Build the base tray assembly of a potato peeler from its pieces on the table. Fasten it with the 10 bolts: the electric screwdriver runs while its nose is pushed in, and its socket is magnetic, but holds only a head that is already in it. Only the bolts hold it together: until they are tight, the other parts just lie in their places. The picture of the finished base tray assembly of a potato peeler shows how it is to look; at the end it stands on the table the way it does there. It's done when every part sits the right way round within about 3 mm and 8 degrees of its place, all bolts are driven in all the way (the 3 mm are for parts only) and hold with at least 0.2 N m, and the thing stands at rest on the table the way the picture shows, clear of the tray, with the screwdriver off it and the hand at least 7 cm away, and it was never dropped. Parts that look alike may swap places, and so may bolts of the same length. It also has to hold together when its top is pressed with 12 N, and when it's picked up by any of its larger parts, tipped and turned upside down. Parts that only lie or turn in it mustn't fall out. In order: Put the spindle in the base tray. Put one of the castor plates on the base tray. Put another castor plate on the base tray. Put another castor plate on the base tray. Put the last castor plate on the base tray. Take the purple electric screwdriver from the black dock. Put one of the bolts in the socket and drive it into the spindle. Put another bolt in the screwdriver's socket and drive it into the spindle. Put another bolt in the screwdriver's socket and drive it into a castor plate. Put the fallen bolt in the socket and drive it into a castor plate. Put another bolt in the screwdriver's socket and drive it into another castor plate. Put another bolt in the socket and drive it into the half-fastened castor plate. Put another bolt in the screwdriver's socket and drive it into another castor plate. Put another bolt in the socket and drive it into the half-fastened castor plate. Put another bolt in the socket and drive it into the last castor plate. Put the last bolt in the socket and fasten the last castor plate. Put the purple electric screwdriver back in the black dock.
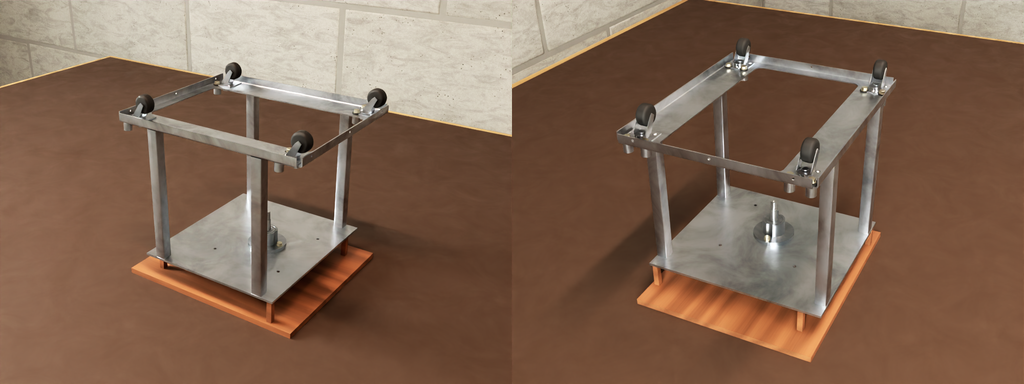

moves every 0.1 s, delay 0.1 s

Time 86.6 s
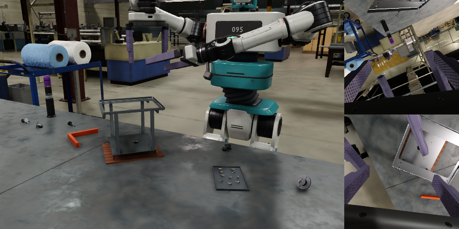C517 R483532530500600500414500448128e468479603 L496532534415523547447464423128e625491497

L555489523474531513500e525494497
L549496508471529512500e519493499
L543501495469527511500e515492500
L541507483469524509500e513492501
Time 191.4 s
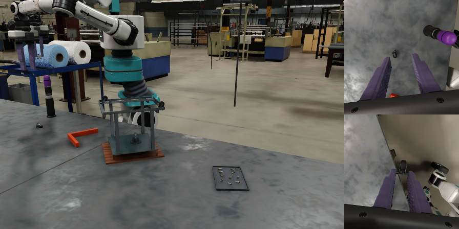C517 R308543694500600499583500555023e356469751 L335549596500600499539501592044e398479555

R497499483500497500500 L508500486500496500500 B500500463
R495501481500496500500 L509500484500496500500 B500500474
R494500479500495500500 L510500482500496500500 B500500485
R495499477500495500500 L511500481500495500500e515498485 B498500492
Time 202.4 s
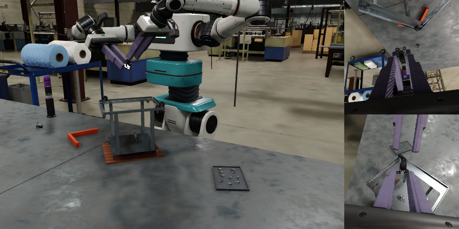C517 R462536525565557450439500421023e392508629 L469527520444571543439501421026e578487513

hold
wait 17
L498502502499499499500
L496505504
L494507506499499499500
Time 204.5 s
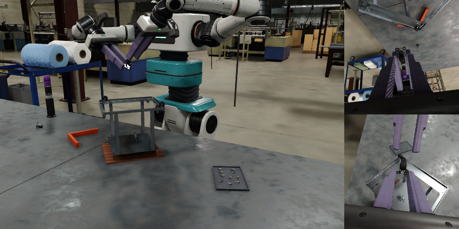C517 R462536525565557450439500421023e392508629 L468527521444571542440500420026e578487513

L493509506
L493508505
L495507505
L496506504
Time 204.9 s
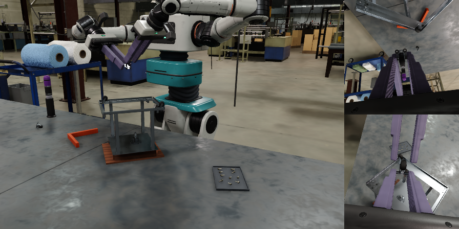C517 R462536525565557450439500421023e392508629 L465531523445572541440500420026e576486512

L497504502
L498502500
hold
L500500500
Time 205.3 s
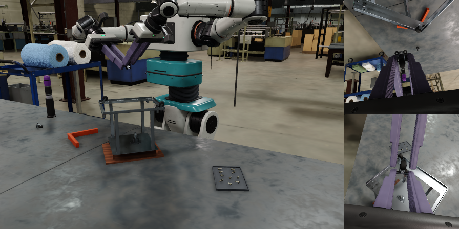C517 R462536525565557450439500421023e392508629 L464533524445572541440500420026e575486512

L500500500500499500474
hold
hold
hold
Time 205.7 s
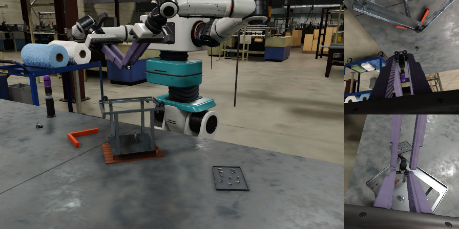C517 R462536525565557450439500421023e392508629 L464533524444572541441500419026e575486512

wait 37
R500500500500500500517
hold
hold
hold
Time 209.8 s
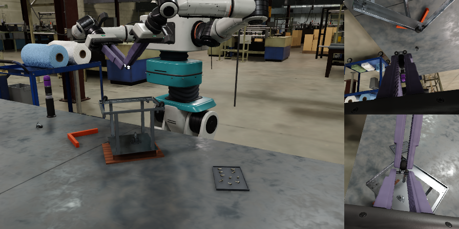C517 R462536525565557450439500421028e392508629 L464533524444572541441500419012e575486512

hold
hold
R498498502 L501498500
R494494505 L503496499
R488492509500500501500 L505493496500501500500
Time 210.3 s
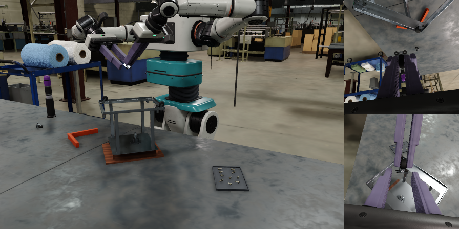C517 R461535526565557450439500421040e391508630 L465532524444572541441500419012e576486512

R481492513501499502500 L507491494499501500500
R474498515501498505500 L506493493497503501500
R469510516501496508500 L502498493495506501500
R465519516502494511504 L498503492492510501500
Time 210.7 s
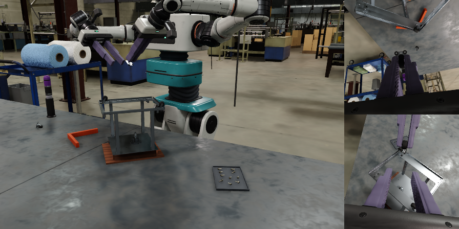C517 R450535532562562452442496419040e388507636 L467529521446573541437496423012e576486513

R461525517502494513500 L495507490488513501500
R459527518502494514500 L494510488484517502500
R459528518503494514500 L493512486481521502500
R459528517503493514500 L493513483480523502500e477493497
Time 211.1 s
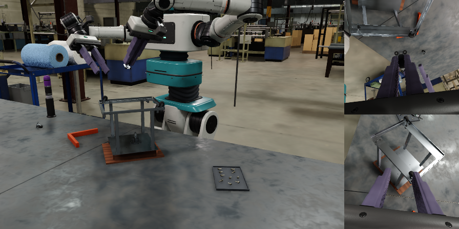C517 R434545539554573459450488414044e387507640 L465533517453580537422481440012e571485511

R459527518503493514500 L492513483481525502500
R460525519503493514500 L492513483481526502500
R459525518503493513500 L492514483482526501500
R459525517504493513500e499497503 L492513483483527500500
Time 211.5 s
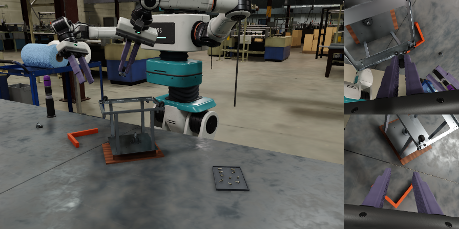C517 R416557547541585467463482409044e386507644 L462539509464589529407468482012e560483510

R458525517504492513500 L492514483483528499500
R458525518504492513500 L492513483484528499500
R458527519505492513500 L491513483486528498500
R457525519505492513500 L492512483487529497500
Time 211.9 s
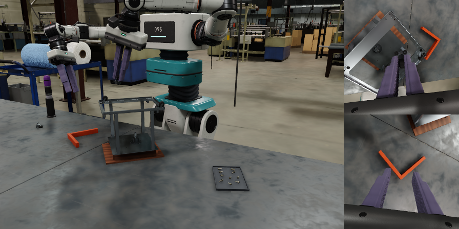C517 R397568555527593476478482404044e385507646 L458544501476595520409471531012e548482509

R457524519505492512500 L493512483487530497500
R458524520506492512500 L493512484488530496500
R459525520506491512500 L493512484489530495500
R458525519506491511500 L493511484491528495500
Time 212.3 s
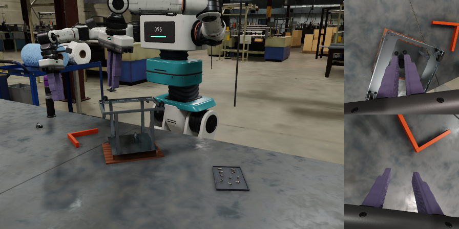C517 R378579563512598487494487401044e385509646 L455550494489599510433485572012e535484510

R457524519507491511500 L494510486492525495500
R457523519507491511500 L495510488494521496500
R457522519507492511500 L496512490495516497500
R460521517507492510500 L497515493497510498500
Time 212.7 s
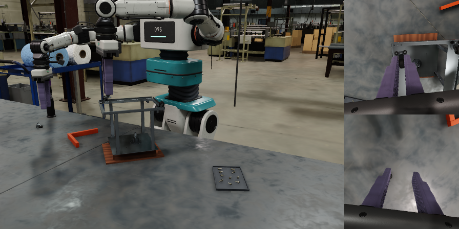C517 R359590572497600497509498400044e386511644 L453555488499600502462498592012e525486512

R464520514506493509500 L497517496498505499500
R473519511504495507500 L499516499499502500500
R485518506502497505500 L500513500
R494515502 L501509500
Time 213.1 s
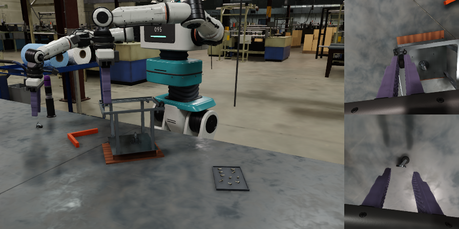C517 R345600578485599505519507402044e388516640 L452562486500600499469501595012e522490512

R499511500500499501500 L501506499
R500507500 L500504499
R500504499 L500502500
L500501500500501500500
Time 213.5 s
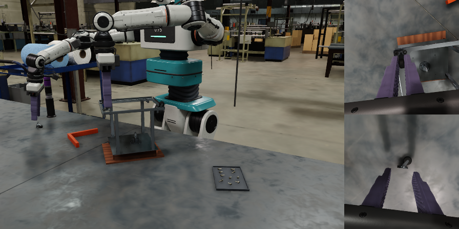C517 R345603578484599505519508402044e388517639 L452564486500600499469501595012e522491512

L500500500
hold
hold
hold
R500500500
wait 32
R500501500
R499504501 L500503500500499500500
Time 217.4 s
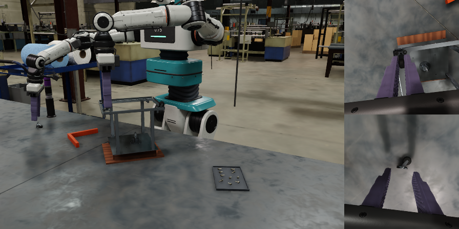C517 R345603578484599505519508402044e388518639 L452564486500600499470501595012e522491512

R499509501 L500505501
R498514500500501500500 L500505501
R497517500 L500503500
R497515500 L500503500
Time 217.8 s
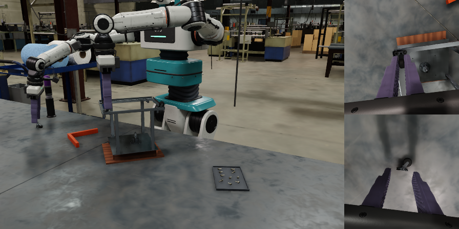C517 R344608578485599505519508402044e389521637 L452566486500600499469501595012e522492511

R499512500 L500502500
R499508500 L500502500
R499506501
L500501500
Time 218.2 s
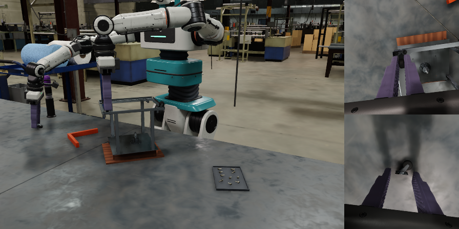C517 R343613578485599505518508402044e390523636 L452567486500600499469501595012e522492511

R500501500
R500500500500500500460
R500500500500500500460
R500500500500500500460
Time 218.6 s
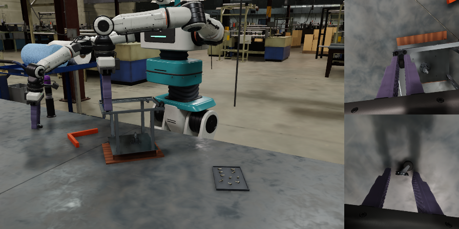C517 R343614578484599505518508402034e390523636 L452567486500600499469501595012e522492511

R500500500500500500466
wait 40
L500500500500500500514
hold
hold
hold
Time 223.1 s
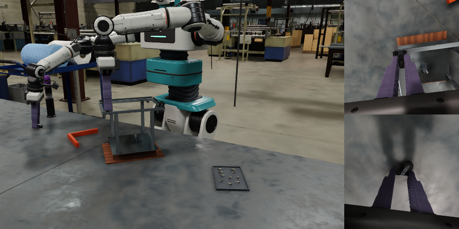C517 R343614578484599505518508402024e390523636 L452567486500600499469501595012e522492511

hold
hold
hold
R499497500 L500496500
R499491500 L500489500
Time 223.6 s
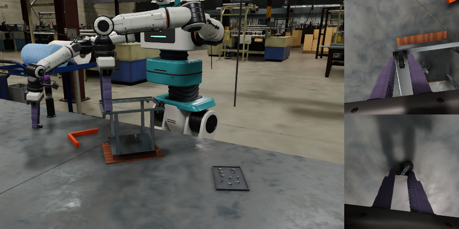C517 R343613578484599505518508402024e390523636 L452566486500600499469501595026e522492511

R502484500500500499500 L500481502500501500500
R505479500500501498500 L499474504500503501500
R513479499499502495500 L499477510501508502500
R524485498497503490500 L499487518501514503500
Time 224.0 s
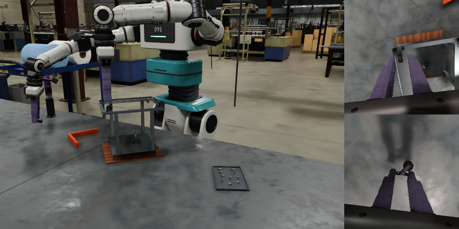C517 R345606578487599504518507402024e389520638 L451558488499600499473500596026e523489512

R535489497496505486500 L497495529500522505500
R544491497495507482500 L496499539500530507500
R549490496495508480500 L495500546499535509500
R551488495495508479500 L495500550498538510500
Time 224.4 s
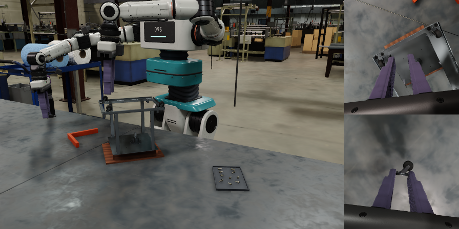C517 R361601577509600498509497400024e387518644 L450556502490600501511500599026e530487510

R552487494495508478500 L495499551498539511500e516501496
R552488495495508478500 L494500551497539511500
R551487495496507478500 L494502551495539511500
R550486496497507478500 L494506551493539511500
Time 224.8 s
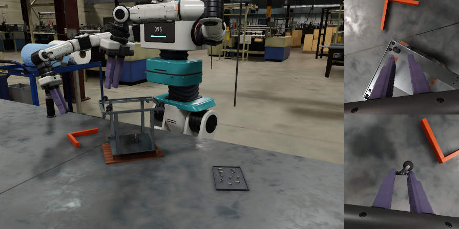C517 R384595575539591488495489401024e386520650 L447556525476597506564512575026e537487508

R550485496498507478500 L494508550492538512500
R550485497498506477500 L494509551491537513500
R549485496498506477500 L495508551490536513500e494504500
R549485495499506477500 L495508550489535513500
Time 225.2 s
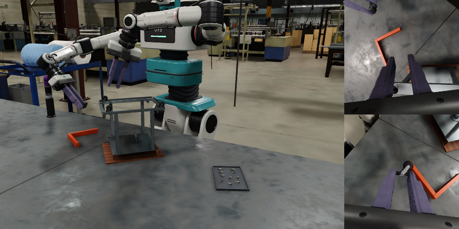C517 R409588573568570479480491402024e386527657 L444560550461591511591537518026e536491508

R548486496499505478500 L495507543489530512500
R545487497499504480500e503513508 L496506534491523509500
R537488497499503483500 L495509524495516506500
R528490498500503487500 L492515515498509503500
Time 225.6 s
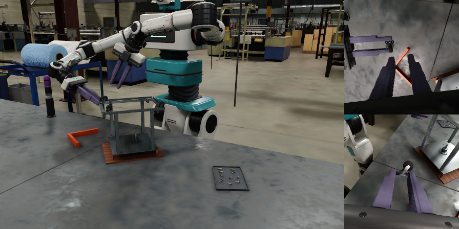C517 R428582572584547474472497404024e388533660 L442563566452587515584550478026e530493508

R519494498500502491500 L491515508499504502500
R510496499500501495500 L493511504
R506498499500500497500 L496507501500500500500
R504499499 L498504500
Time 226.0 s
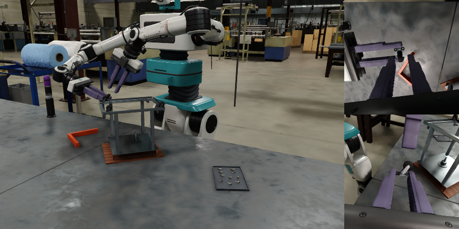C517 R434580571588539472470500405024e389535661 L439568568452586515582551474026e527496509

R502499499500500499500 L499501500
hold
hold
L500500500
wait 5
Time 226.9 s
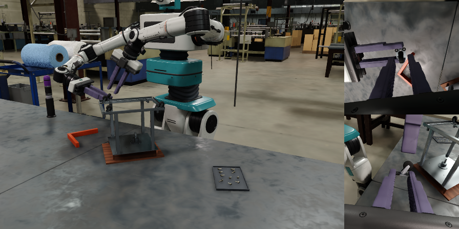C517 R434579571588538473470501405024e389535661 L438568568452586515582551475026e526497509

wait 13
L497503500
L494506501e493499503
L493509501499500500500
L493511501
R500500500 L494511501
